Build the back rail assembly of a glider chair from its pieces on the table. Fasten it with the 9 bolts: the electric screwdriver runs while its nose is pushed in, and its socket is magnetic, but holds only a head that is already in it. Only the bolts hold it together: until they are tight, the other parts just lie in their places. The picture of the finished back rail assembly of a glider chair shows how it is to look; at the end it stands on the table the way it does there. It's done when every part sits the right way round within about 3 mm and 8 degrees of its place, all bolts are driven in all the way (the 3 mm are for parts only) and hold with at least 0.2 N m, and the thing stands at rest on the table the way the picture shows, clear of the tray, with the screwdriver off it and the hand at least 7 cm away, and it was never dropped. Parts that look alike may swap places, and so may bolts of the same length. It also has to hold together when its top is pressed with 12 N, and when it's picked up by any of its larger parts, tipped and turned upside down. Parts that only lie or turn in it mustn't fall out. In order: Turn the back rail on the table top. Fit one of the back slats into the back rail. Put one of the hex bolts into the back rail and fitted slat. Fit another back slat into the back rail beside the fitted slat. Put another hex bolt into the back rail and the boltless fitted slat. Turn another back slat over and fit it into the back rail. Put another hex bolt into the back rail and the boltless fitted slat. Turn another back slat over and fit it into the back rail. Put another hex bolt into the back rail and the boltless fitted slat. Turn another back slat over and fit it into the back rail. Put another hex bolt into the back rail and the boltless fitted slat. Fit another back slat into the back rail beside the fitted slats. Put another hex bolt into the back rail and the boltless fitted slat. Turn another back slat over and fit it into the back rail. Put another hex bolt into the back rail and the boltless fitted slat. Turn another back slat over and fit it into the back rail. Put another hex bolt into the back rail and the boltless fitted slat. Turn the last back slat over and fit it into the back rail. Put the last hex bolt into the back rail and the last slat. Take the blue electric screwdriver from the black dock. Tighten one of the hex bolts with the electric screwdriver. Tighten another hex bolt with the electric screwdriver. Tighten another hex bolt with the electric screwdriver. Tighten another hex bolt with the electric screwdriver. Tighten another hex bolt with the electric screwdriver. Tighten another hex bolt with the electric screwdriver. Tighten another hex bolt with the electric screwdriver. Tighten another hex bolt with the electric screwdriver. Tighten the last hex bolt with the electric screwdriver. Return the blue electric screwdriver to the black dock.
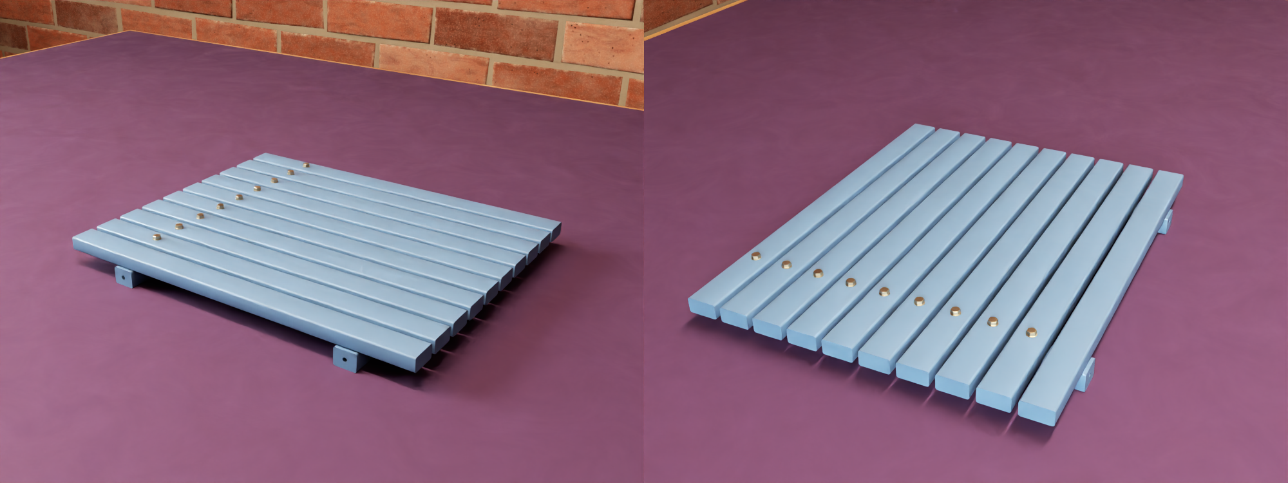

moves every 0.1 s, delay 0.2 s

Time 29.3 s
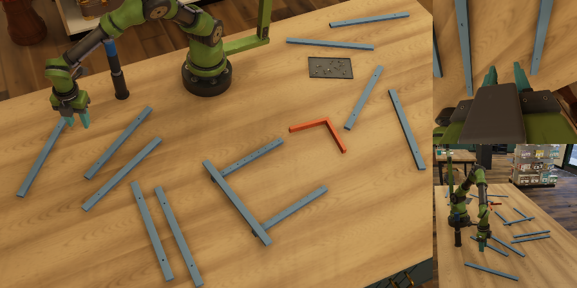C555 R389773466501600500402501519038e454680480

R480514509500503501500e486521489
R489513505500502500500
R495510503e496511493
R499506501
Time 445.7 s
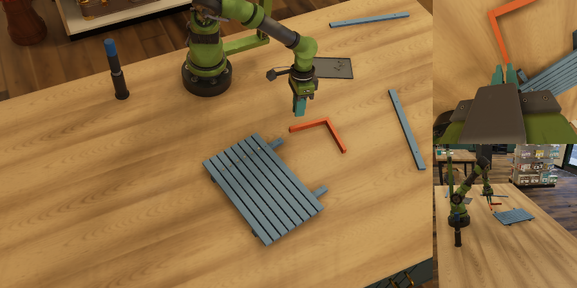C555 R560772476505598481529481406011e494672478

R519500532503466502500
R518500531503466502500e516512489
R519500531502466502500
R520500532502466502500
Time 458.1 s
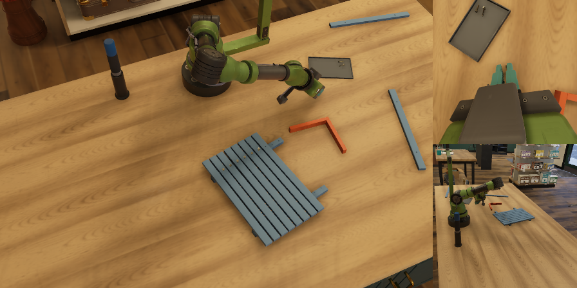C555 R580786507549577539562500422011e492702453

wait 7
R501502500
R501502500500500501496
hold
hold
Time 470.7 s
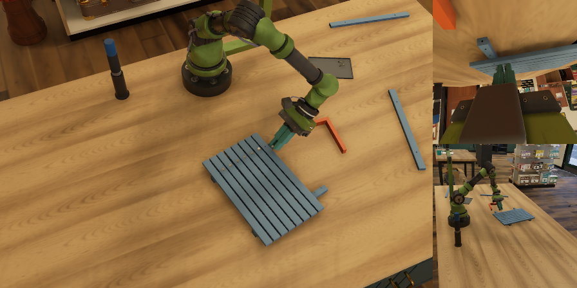C555 R538778444443573463555500417006e514682473

hold
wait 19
R498500501
R496501503
R494502506
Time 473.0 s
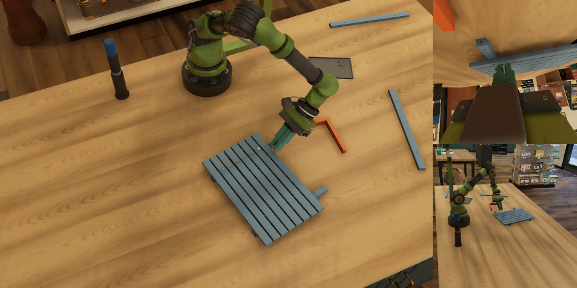C555 R538778445444573462555500417006e514682473

R491502509
R491502509e492497499
R493502508501500499500
R495502505
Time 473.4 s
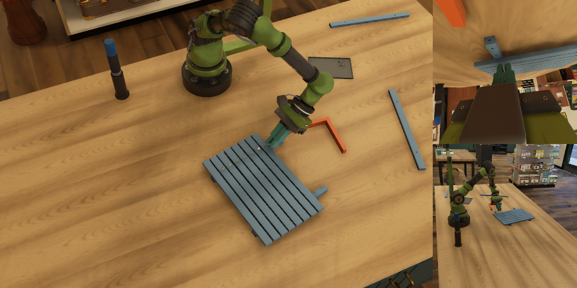C555 R535778448444574462555499417006e512681473

R498501502
R499502501
hold
R500501500
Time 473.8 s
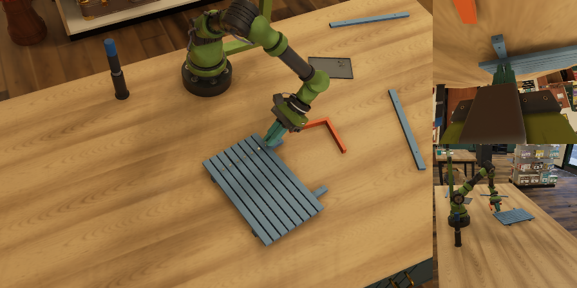C555 R533779450444574463555500417006e511681473

R500501499
R500501499
R500502500
hold
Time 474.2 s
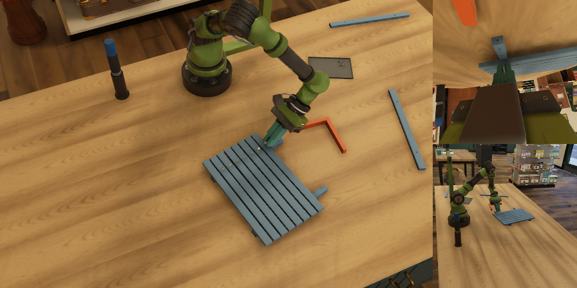C555 R533780449444574463555500417006e511681472

R500502500
hold
hold
R499501500
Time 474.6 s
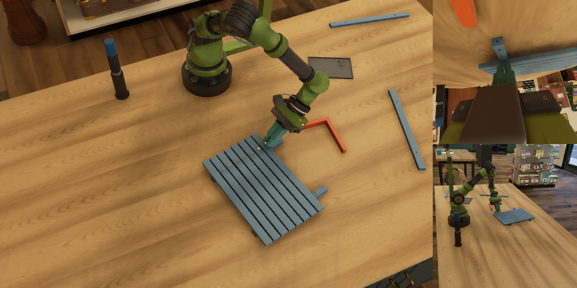C555 R533780449444574463555500417006e512682472

hold
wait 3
R500501500
R501501500
R501500501
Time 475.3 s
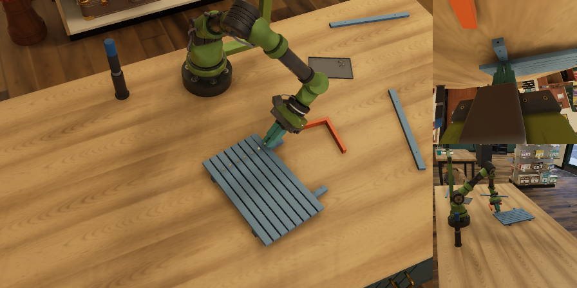C555 R533781449444574463555500417006e511682472

R501500501
R501500501500500500506
hold
hold
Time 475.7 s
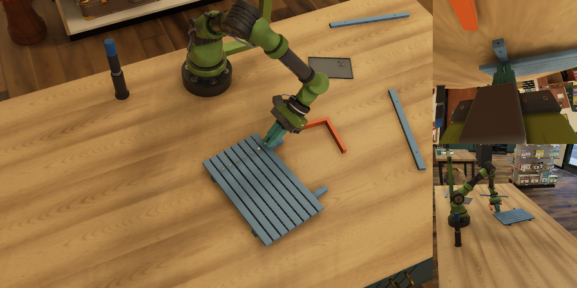C555 R534781450444574463555500417006e512682472

hold
hold
hold
hold
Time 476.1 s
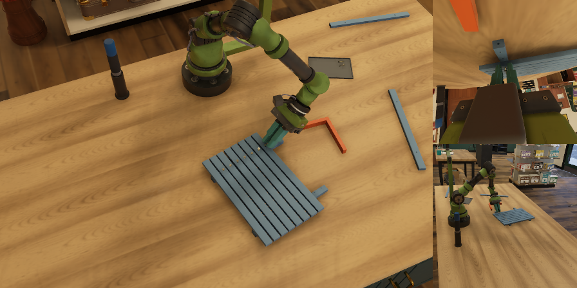C555 R534781450444574463555500417012e512682472

hold
hold
hold
hold
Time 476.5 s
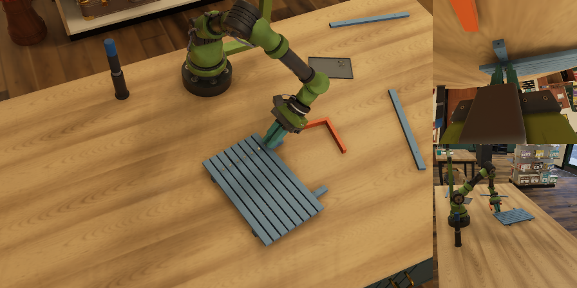C555 R534781450444574463555500417012e512682472

hold
hold
hold
hold
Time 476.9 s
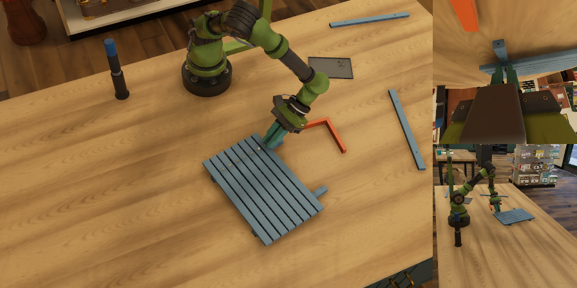C555 R534781450444574463555500417012e512682472

hold
hold
hold
hold
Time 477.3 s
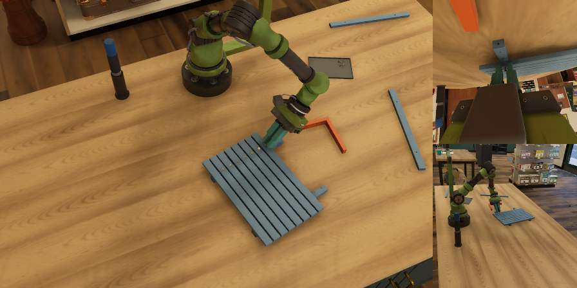C555 R534781450444574463555500417012e512682472

hold
hold
hold
hold
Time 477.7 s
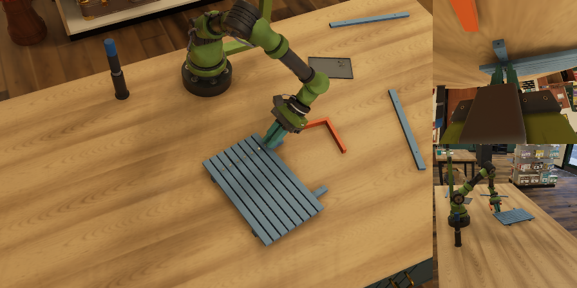C555 R534781450444574463555500417012e512682472

hold
hold
hold
hold
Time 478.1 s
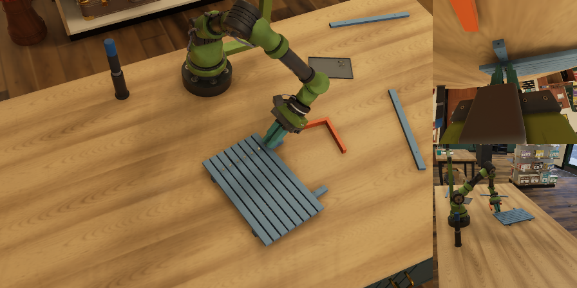C555 R534781450444574463555500417012e512682472

hold
hold
hold
hold
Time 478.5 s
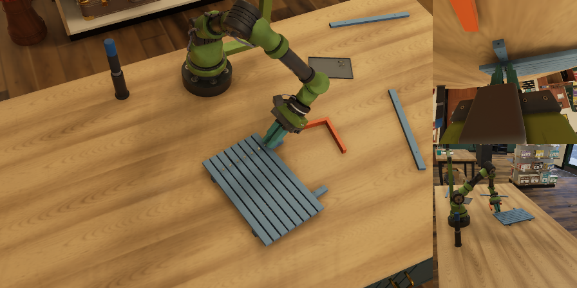C555 R534781450444574463555500417012e512682472

hold
hold
hold
hold
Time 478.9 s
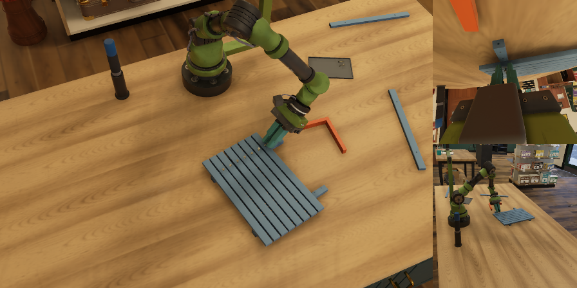C555 R534781450444574463555500417012e512682472

hold
hold
hold
hold
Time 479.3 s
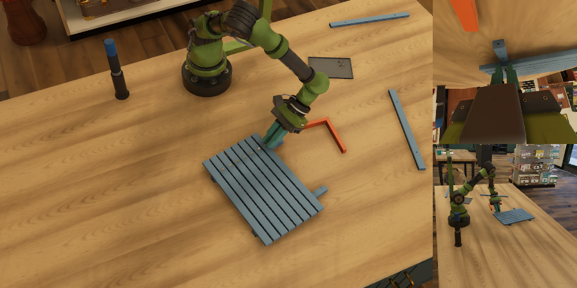C555 R534781450444574463555500417012e512682472

hold
hold
hold
hold
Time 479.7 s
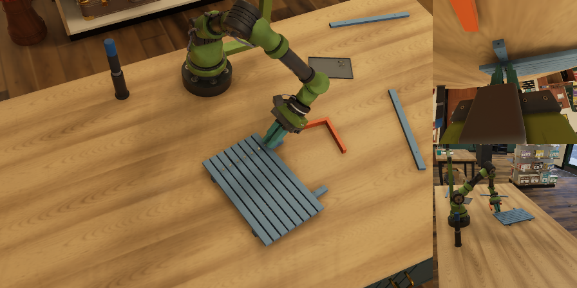C555 R534781450444574463555500417012e512682472

hold
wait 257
R501499500
R501496500
R502492500500500500526
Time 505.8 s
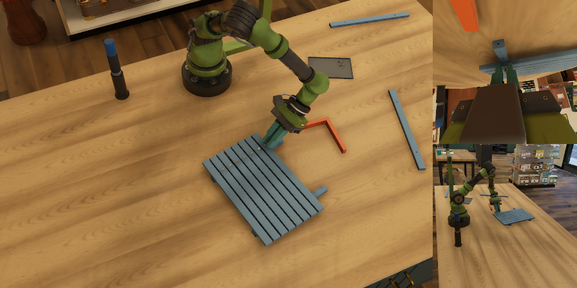C555 R534781450444574463555500417012e512682472

R507487501500498499500
R515485504501495497500
R526486507502492496500
R535489509503489495500
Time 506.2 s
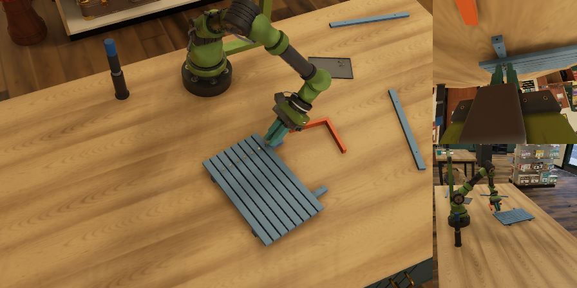C555 R536776450446575462557499418012e511679475

R543492510503487493500e507501503
R547496512504486492500
R548498512505485493500
R548498511505485493500
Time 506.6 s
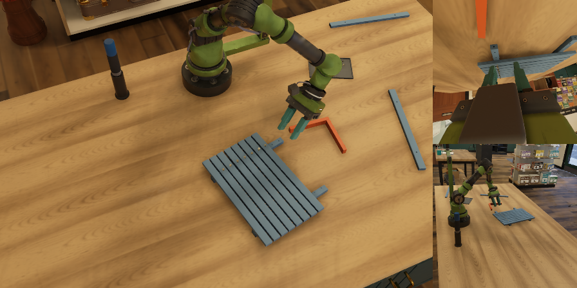C555 R553772454460581457570497429038e514678477

R548498511505486493500e512509497
R548497512505486493500
R548498512506485493500
R548499512506485493500
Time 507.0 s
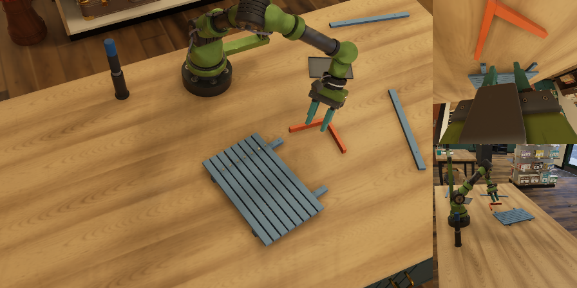C555 R574771460479588457584494446038e521682477

R548499512506486494500e515515496
R547500512507486494500
R547501511507486494500
R547502511507485495500
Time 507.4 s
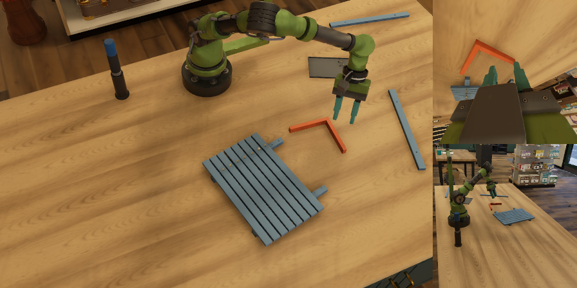C555 R596770465496593463593490465038e528688476

R548502512508485495500e522524500
R549502512508486495500
R548503512508486496500
R546504512508487497500
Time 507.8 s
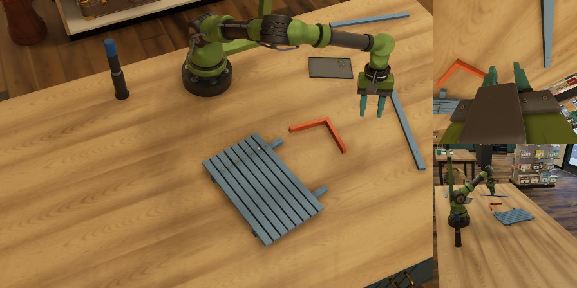C555 R617771470510596475598486485038e538698476

R542507511507488497500
R536510510506490497500
R527513507504493498500
R517514504503495498500
